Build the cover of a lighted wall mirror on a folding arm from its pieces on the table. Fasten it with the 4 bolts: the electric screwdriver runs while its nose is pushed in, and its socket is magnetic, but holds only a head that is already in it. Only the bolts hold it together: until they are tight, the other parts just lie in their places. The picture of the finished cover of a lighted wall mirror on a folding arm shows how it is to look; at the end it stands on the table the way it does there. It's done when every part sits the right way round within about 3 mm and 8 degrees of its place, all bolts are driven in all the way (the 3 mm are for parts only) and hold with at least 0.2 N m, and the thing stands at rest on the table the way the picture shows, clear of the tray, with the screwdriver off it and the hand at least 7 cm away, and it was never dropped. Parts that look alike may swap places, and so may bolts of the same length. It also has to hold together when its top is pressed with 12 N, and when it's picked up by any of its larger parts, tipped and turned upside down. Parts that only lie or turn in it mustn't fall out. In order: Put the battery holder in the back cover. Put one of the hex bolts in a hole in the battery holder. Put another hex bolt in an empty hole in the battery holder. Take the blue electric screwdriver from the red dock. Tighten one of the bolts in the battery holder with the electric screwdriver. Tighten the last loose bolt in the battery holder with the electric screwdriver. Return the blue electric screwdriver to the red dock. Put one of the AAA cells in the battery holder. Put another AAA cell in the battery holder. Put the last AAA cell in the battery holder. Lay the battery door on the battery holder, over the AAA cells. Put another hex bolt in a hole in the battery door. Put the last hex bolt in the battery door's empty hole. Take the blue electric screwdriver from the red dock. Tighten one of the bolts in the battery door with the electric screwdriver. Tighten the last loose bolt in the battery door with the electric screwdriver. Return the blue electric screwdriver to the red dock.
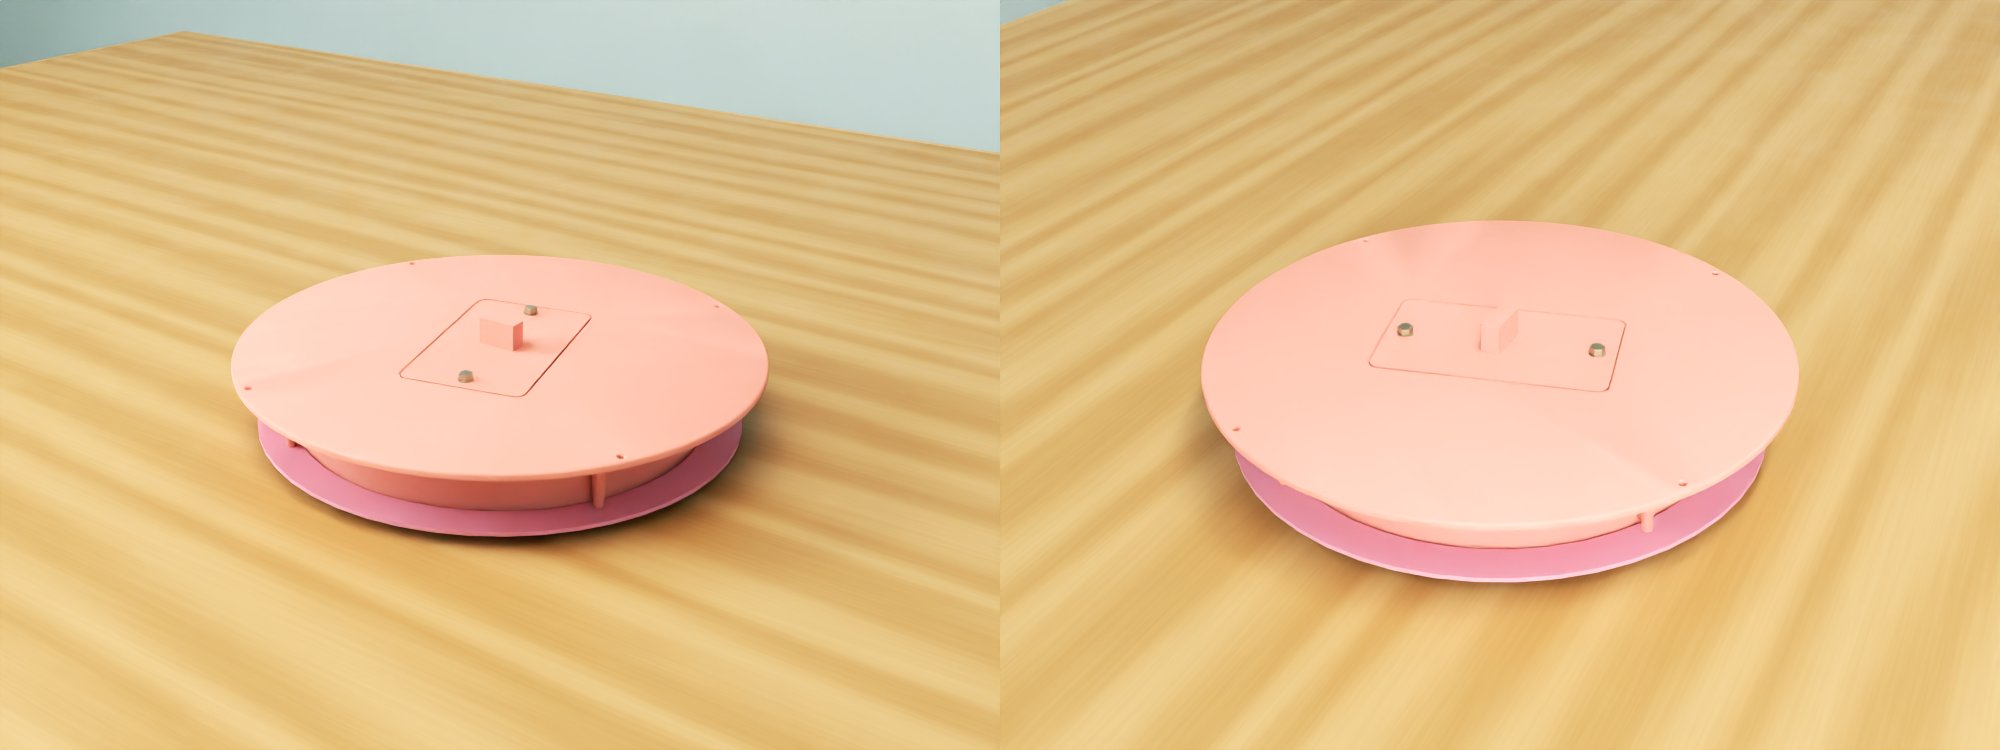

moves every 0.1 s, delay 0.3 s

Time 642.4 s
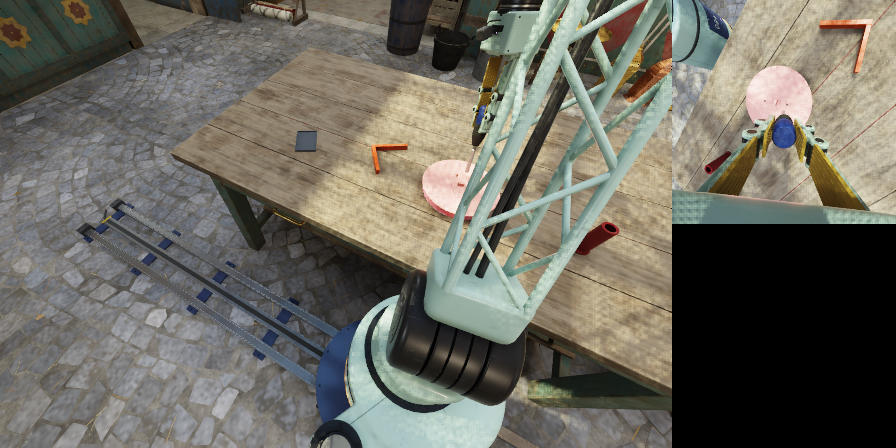C556 R600613414503596472496528596037e567458350

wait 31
R498500501
R495501501
R491503502
R487505502
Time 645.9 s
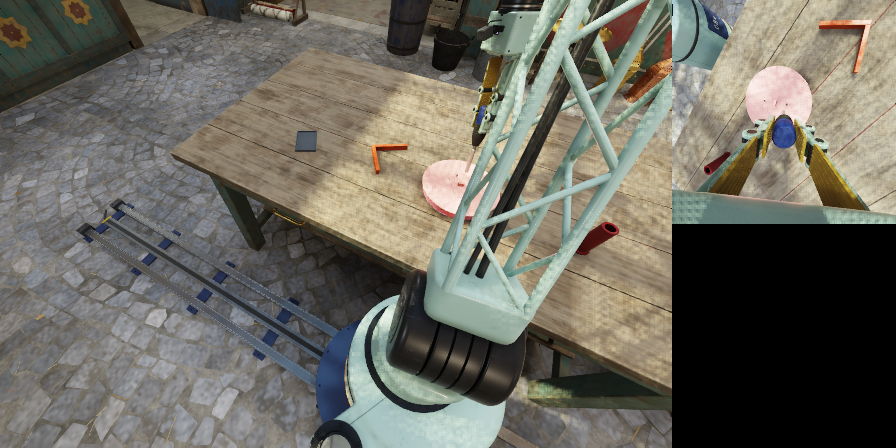C556 R600613414503596472496528596037e567458350

R487507502
R492506501
R497504501
R500502500
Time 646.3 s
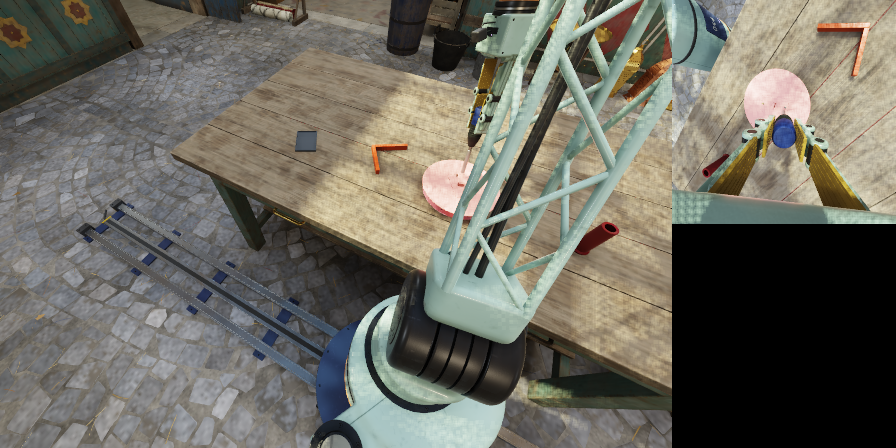C556 R595615415503596472496528596037e565459352

hold
R501501499
R500501498
R500501497
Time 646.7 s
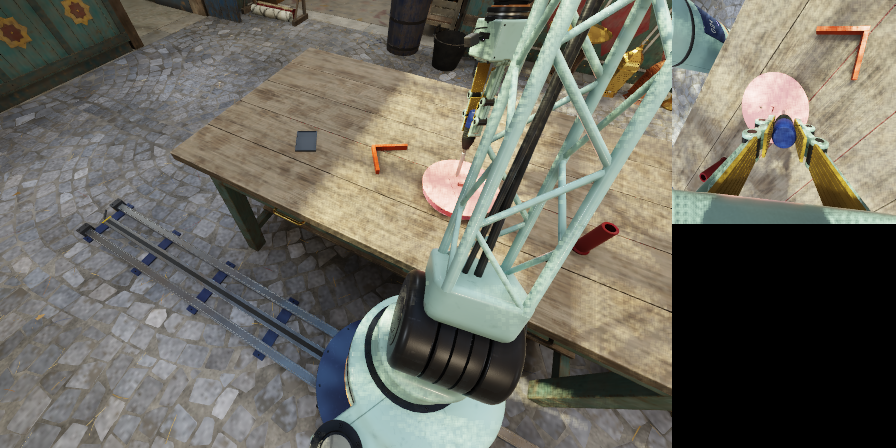C556 R595617415502596472496529596037e565459353

R500500496
R501500496500500500500
R500500494502500500500
R500499490505500500500
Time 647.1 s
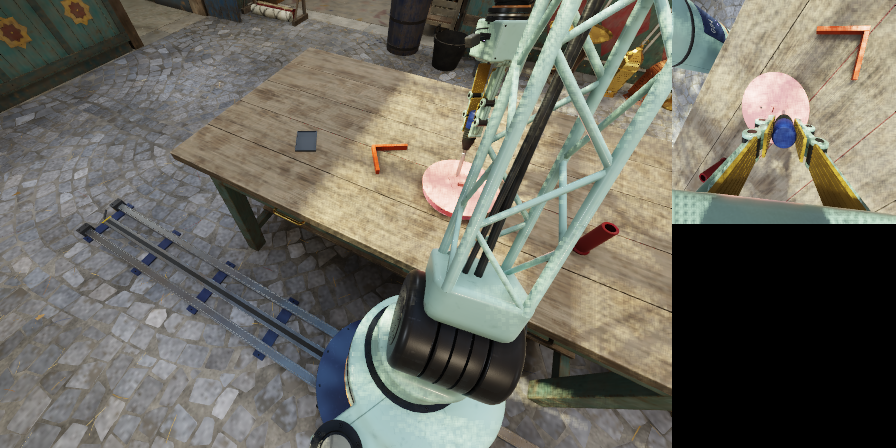C556 R595617414503596473496527596037e565459351

R499497485509500500500
R500497483511500501500
R500497482511500501500
R501498484510500501500
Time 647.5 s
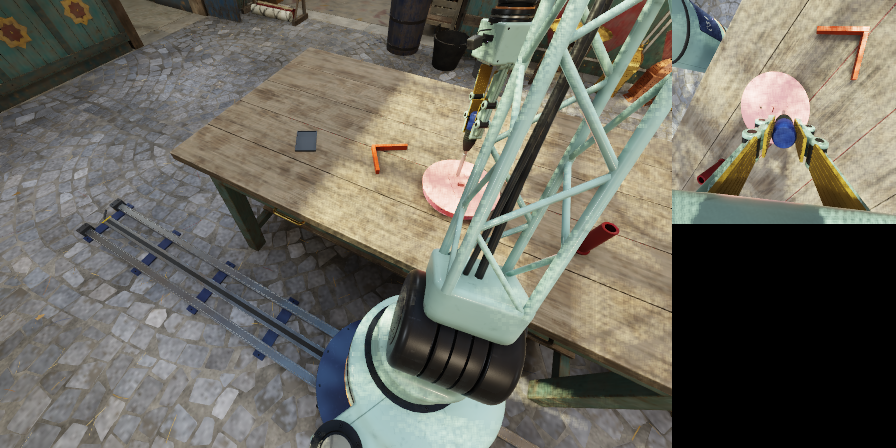C556 R595616410503598481495519598037e564454343

R501498488507500501500
R501499493503500501500
R500499497501500501500
hold
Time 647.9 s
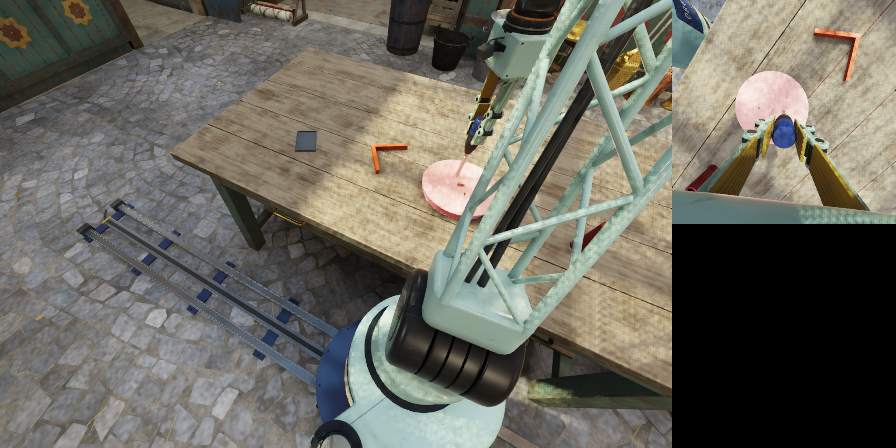C556 R595615404502600498495502600037e562447328

hold
hold
hold
hold
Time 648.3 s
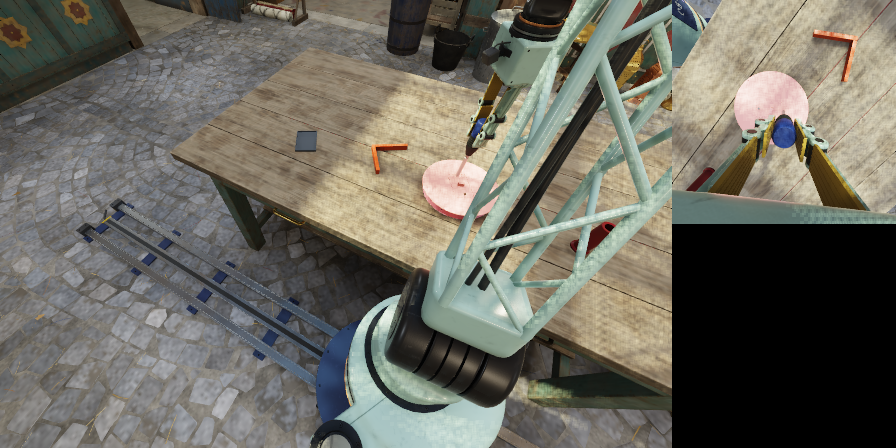C556 R595615403501600500495500600037e562446327

hold
hold
hold
hold
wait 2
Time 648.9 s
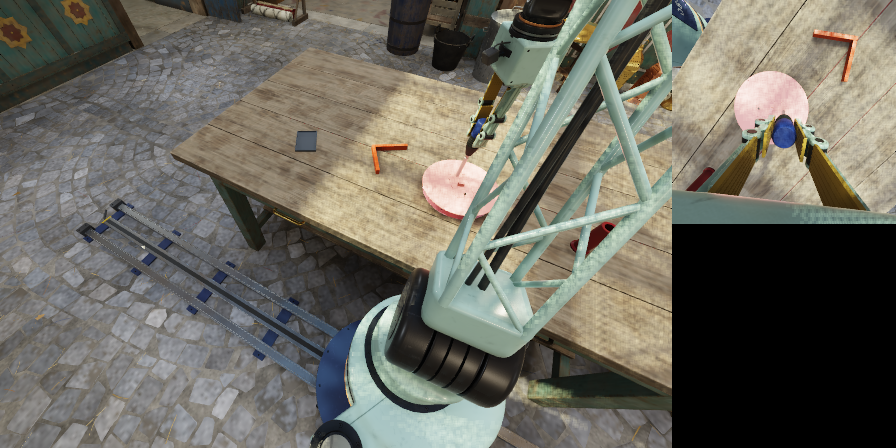C556 R595615403501600500495500600037e562446327

hold
hold
hold
hold
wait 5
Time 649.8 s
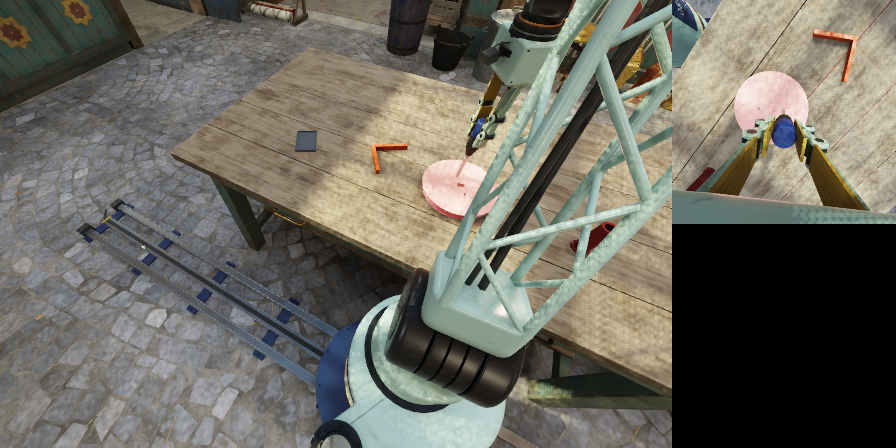C556 R595615403501600500495500600037e562446327

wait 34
R499500499
R500501499
R500502500
R500504500
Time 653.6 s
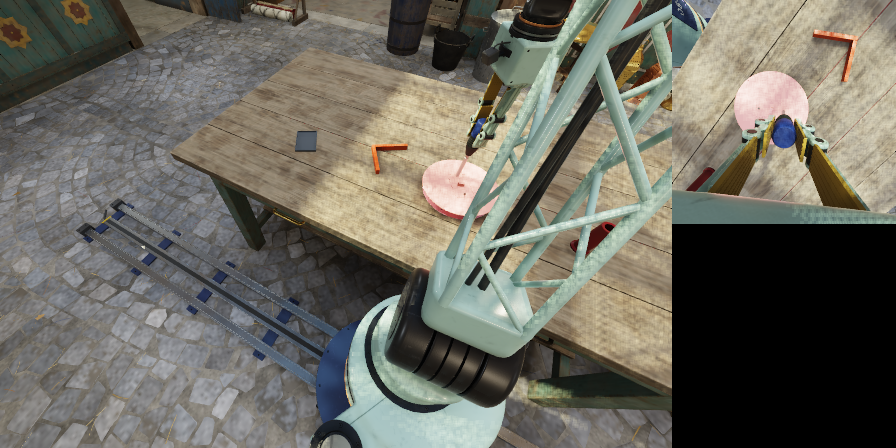C556 R595615403501600500495500600037e562446327

R499505501
R499506500
R500506500
hold
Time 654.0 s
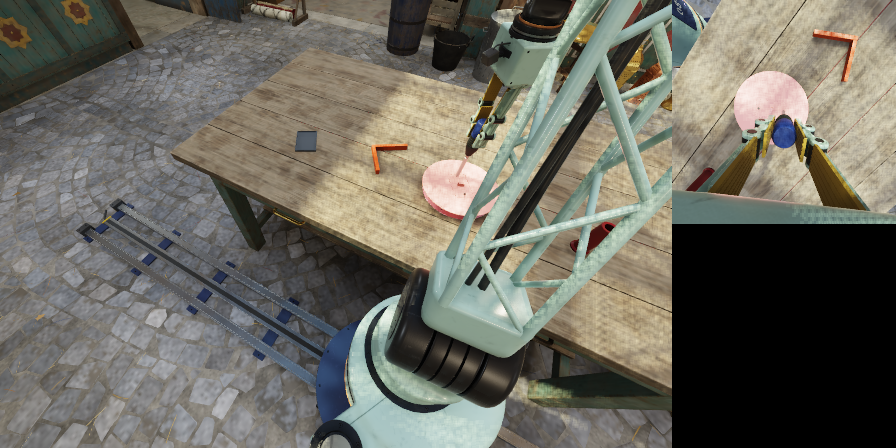C556 R595616403502600500495500600037e562446327

R499505499
hold
R499506499
hold
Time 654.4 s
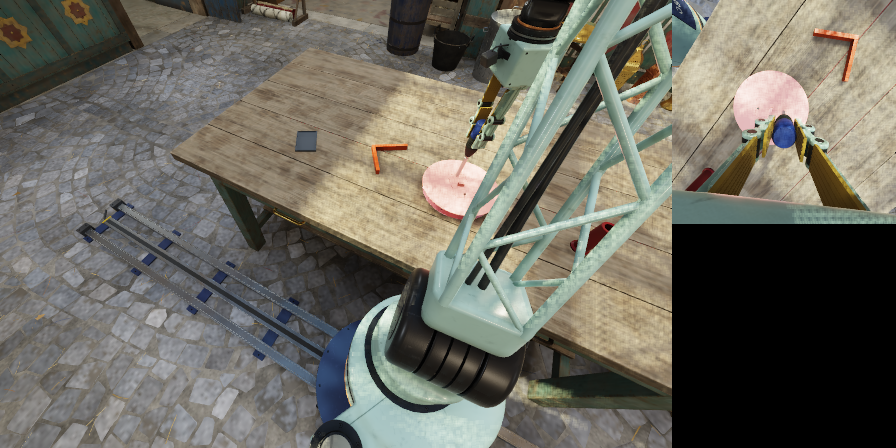C556 R595616403501600500495500600037e562447328

hold
R499507500
hold
hold
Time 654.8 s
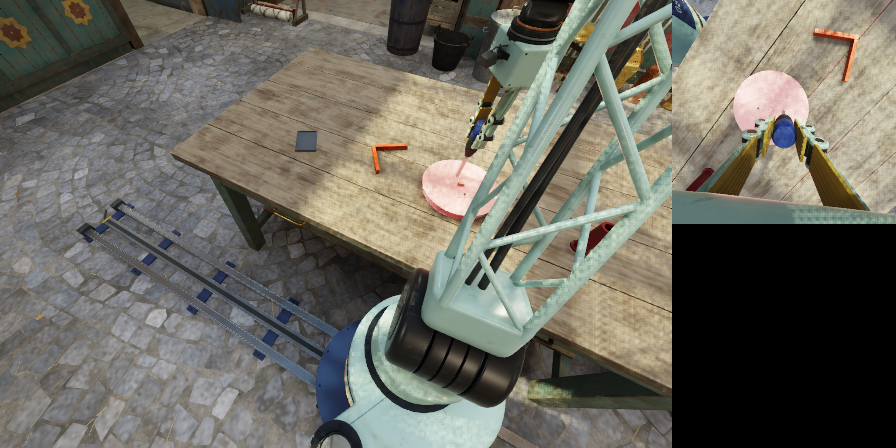C556 R595616403502600500495500600037e562447327

R500507499
hold
hold
R499508500
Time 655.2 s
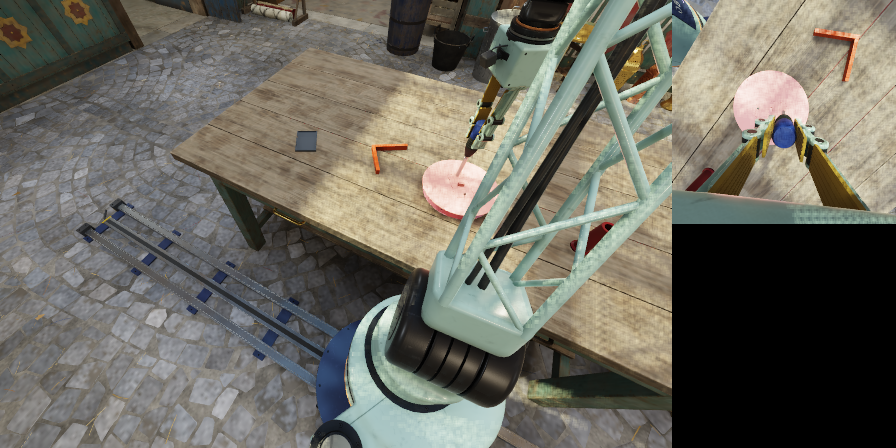C556 R595616403502600500495500600037e562447328

hold
hold
R500508499
hold
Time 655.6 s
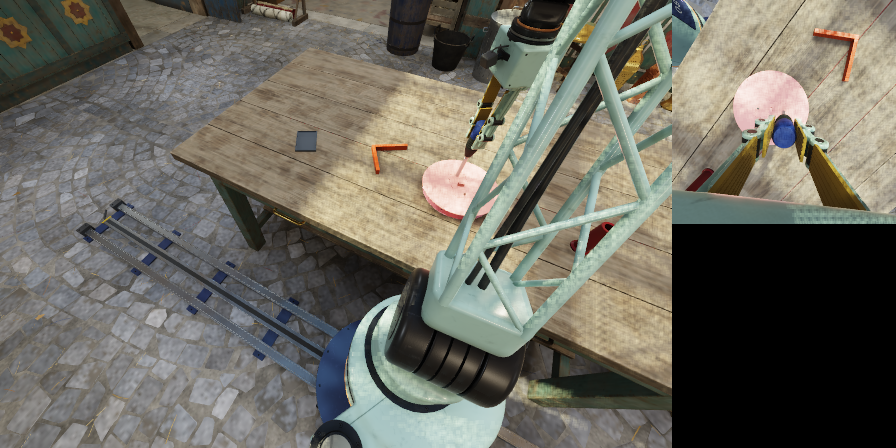C556 R595617403502600500495500600037e562447328

hold
hold
hold
hold
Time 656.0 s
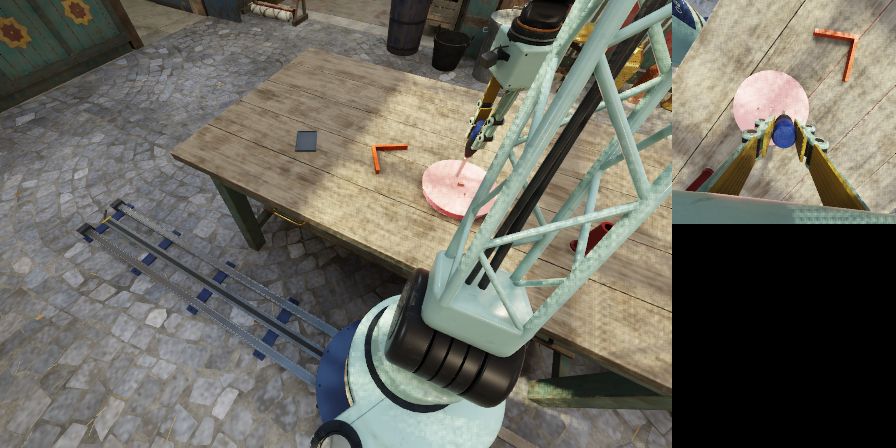C556 R595617403501600500495500600037e563447328

hold
hold
hold
hold
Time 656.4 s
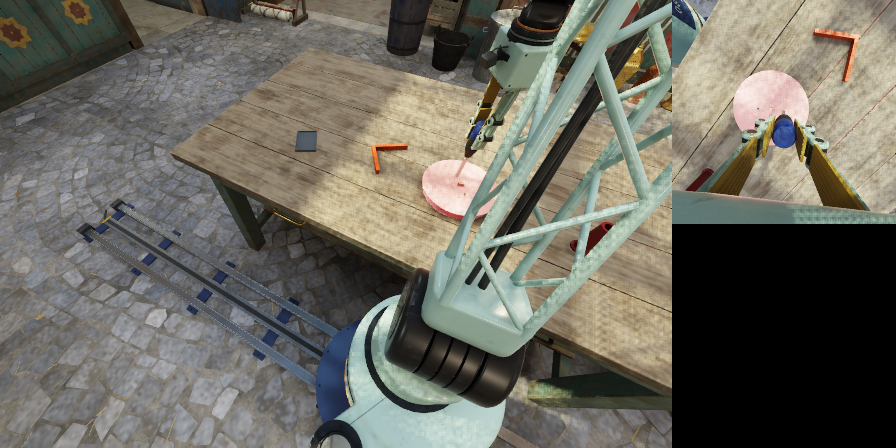C556 R595617403501600500495500600037e563447328

hold
hold
hold
hold
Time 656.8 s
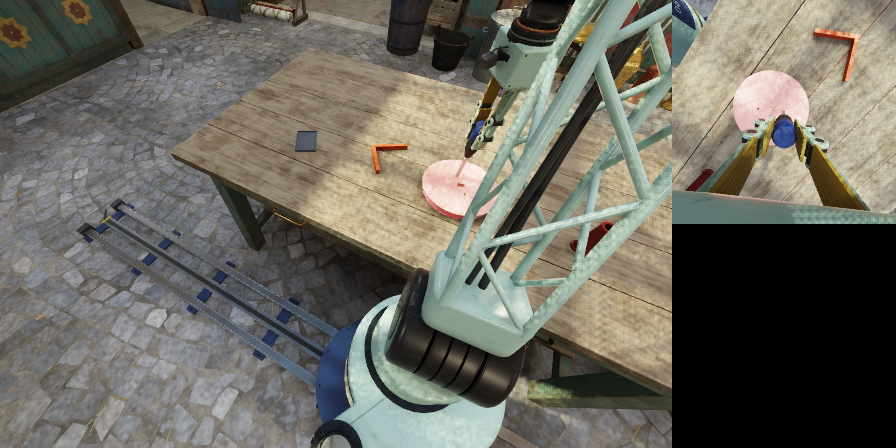C556 R595617403501600500495500600037e563447328

hold
hold
hold
hold
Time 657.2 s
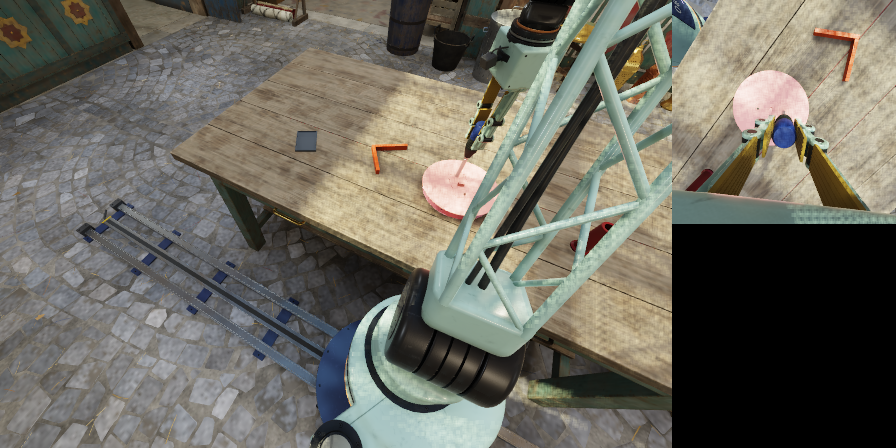C556 R595617403501600500495500600037e563447328

hold
hold
hold
hold
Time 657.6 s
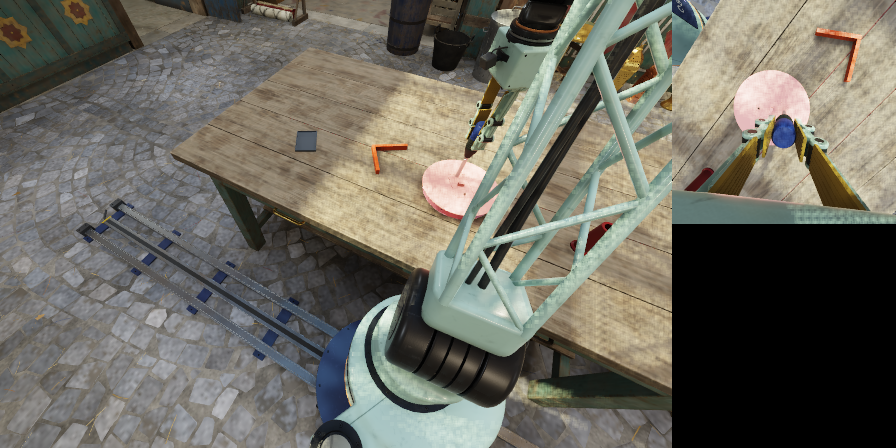C556 R595617403502600499495501600037e563447329

R500506500
hold
R499507500
hold
hold
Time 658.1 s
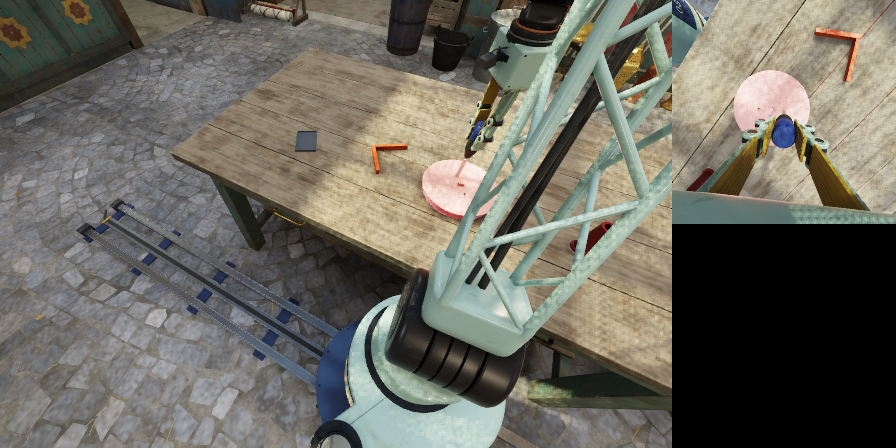C556 R595617403501600500495501600037e563447329

hold
hold
hold
hold
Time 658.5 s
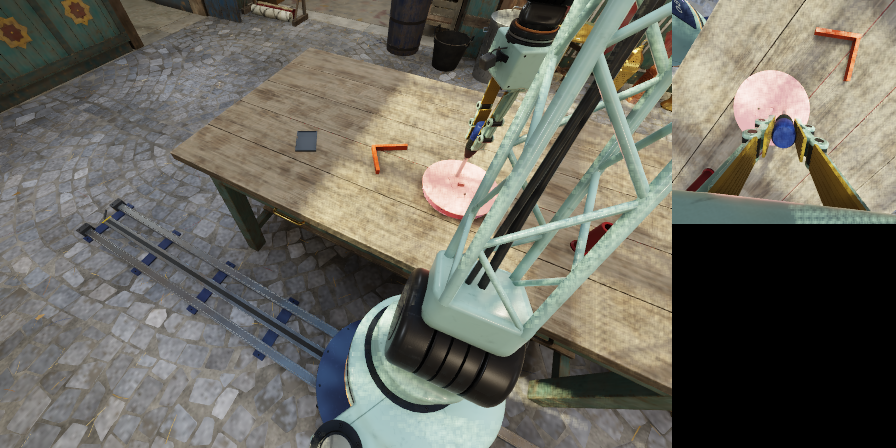C556 R595617403502600500495501600037e563447329

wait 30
R500506502499500501500
R500505504497500500500
R500505507495501500500
R500505508495501500500
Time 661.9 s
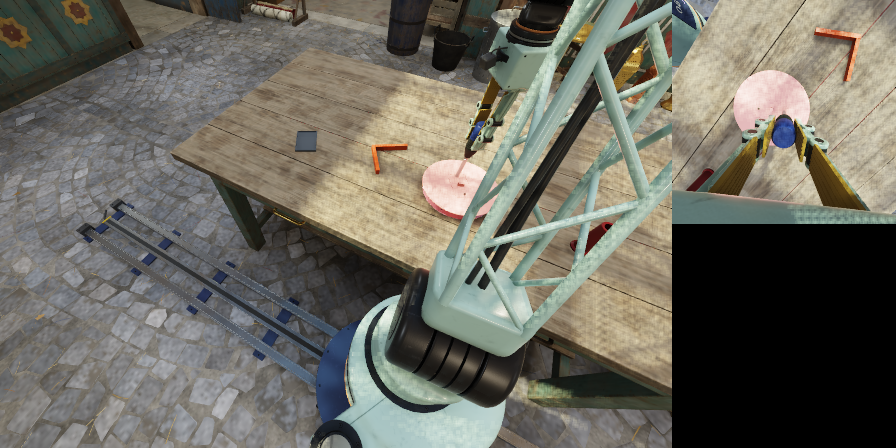C556 R595617403502600499495501600037e563447329

R500505509494500500500
R499505511494500500500
R499506512493500499500
R499507514493500500500
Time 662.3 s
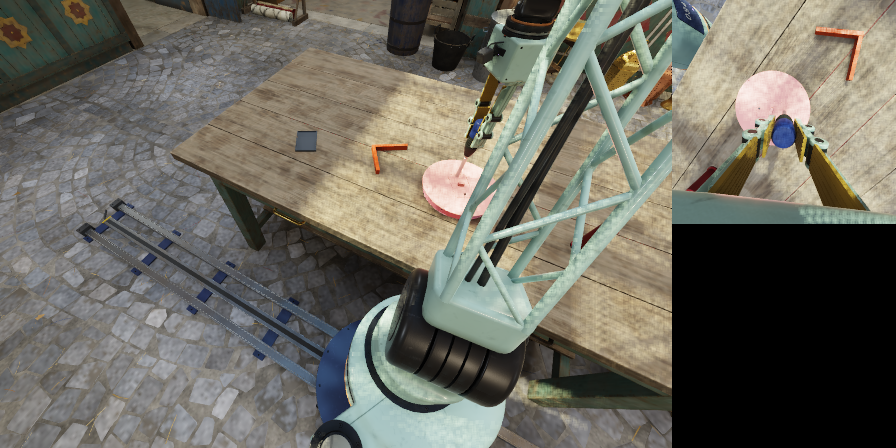C556 R595618406501599490496510599037e564451336

R499507514494499500500
R499506514494499500500
R499506514495500499500
R499508514496500499500
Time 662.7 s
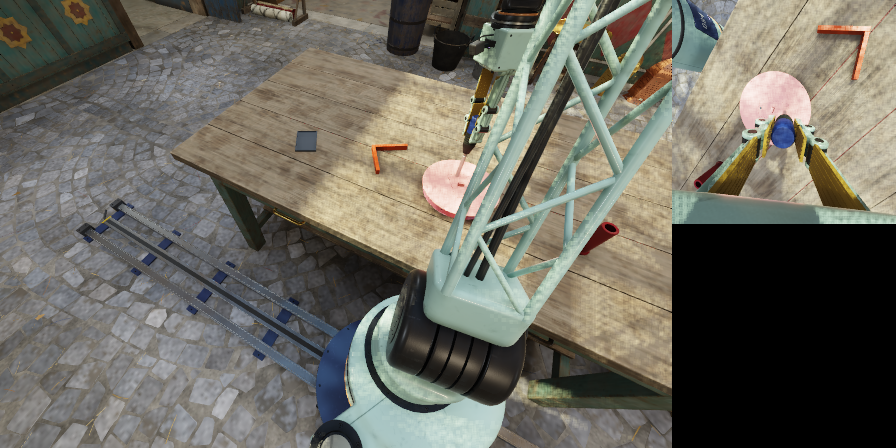C556 R595618412502597475496525597037e565458349

R499507513496500500500
R500507512496500500500
R500507510497500500500
R499506509499500499500
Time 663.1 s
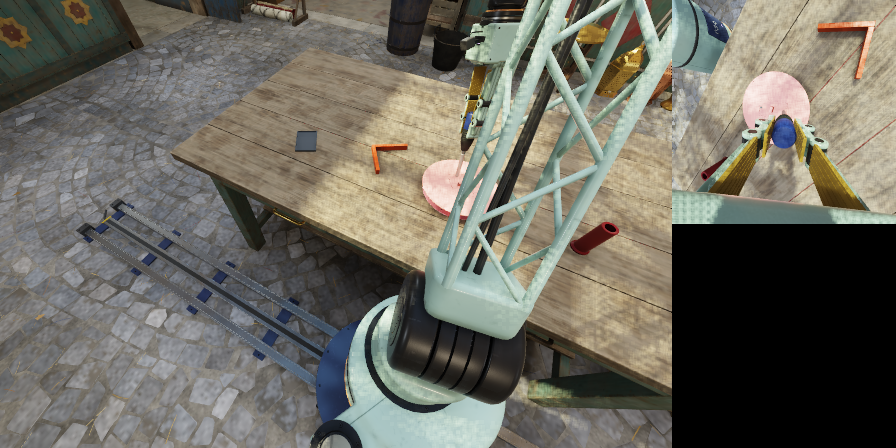C556 R595619417503593464496536593037e566465361

R499503506500500499500
R500499501
R501497497
R500495497
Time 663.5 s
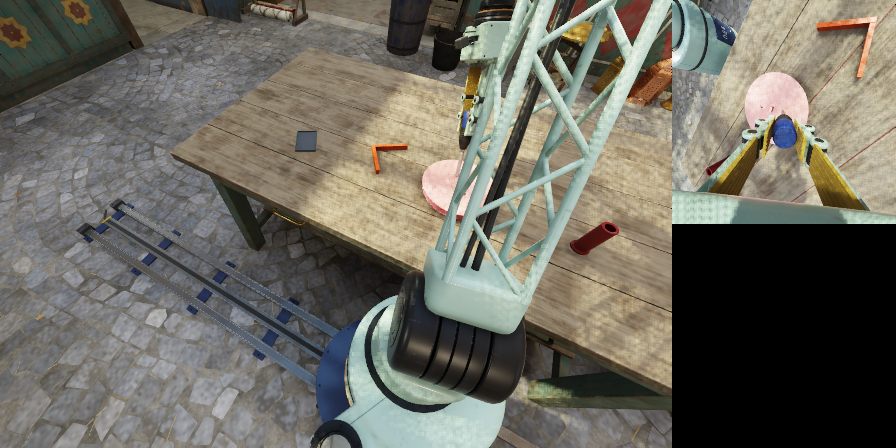C556 R594621421503590457496544590037e567471368

R500496500
R500495501
R500494500
R500494500
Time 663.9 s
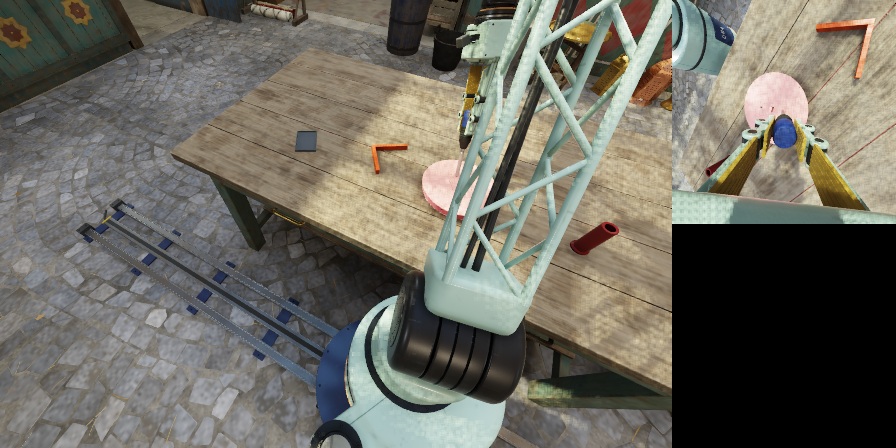C556 R595619420503591460496541591037e566468365

R500495500
hold
hold
hold
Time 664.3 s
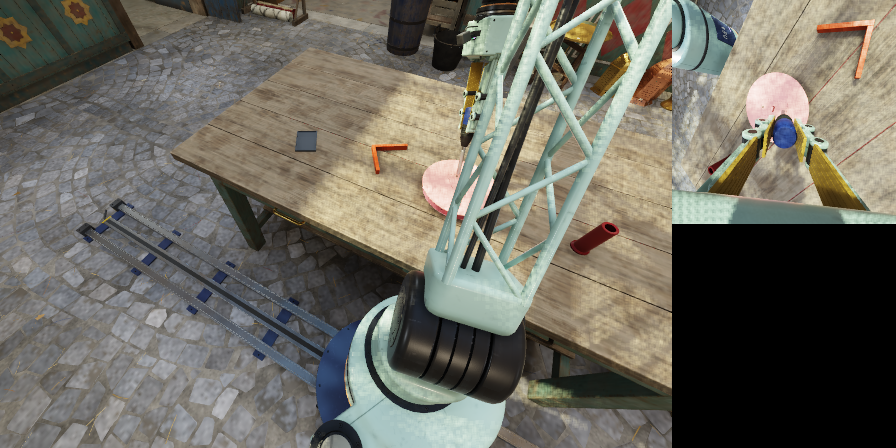C556 R594617420503591459496541591037e566467364

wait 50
R500498500
R501496500
R501492498501500500500
R502490493
R503488485502500500500
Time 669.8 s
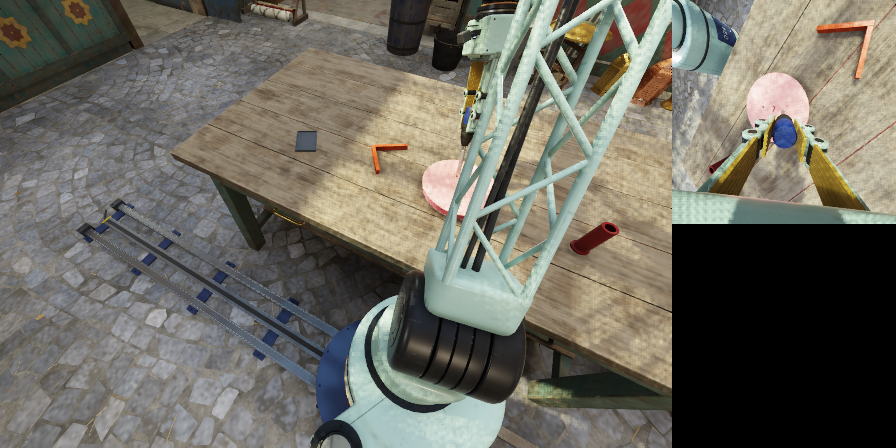C556 R594617420503591459496541591037e566467364

R505489478504500500500
R506490469505500500500
R508494462506500500500
R508498462505500501500
